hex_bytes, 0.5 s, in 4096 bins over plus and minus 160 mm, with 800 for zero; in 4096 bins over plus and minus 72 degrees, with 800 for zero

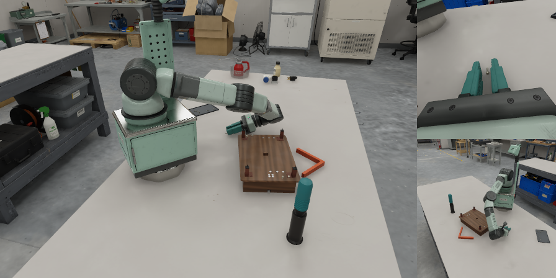R 87 677 1186, -93 36 -1, -2 0 100, 20. Camera 697, -1 52 85, 100 2 0

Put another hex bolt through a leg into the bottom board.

7DC80580C800800800C98
